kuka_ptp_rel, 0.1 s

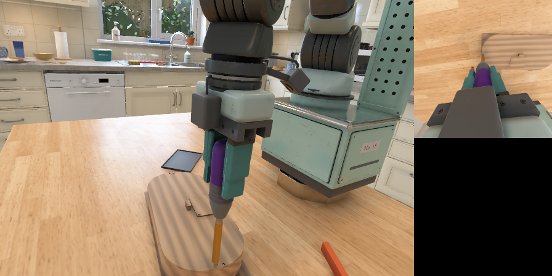R joints -22 36 5 105 -5 39 27, 436 173 205, 1 1 -100, 3 -100 -1, 34. Camera 606 414 370, -47 -81 -35, -87 48 7

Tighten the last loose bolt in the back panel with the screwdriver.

PTP_REL {A1 0.00, A2 0.05, A3 -0.01, A4 0.01, A5 -0.01, A6 -0.07, A7 0.01}
GRIP(0.0)
